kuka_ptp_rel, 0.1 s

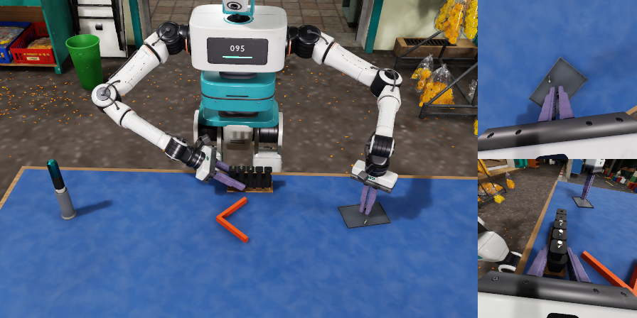R joints 56 44 -92 103 -69 28 -63, 374 25 27, -2 84 -55, 100 2 0, 41. L joints 61 61 -68 79 -103 83 -15, 492 437 33, 1 1 -100, -52 -85 -1, 8. Torso joints 343. Base. Camera 1529 54 1082, -77 -2 -64, -4 100 1

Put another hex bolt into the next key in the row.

R: GRIP(0.7)
L: PTP_REL {A1 0.06, A2 0.01, A3 0.02, A4 0.09, A5 0.01, A6 0.09, A7 0.07}
L: GRIP(4.0)
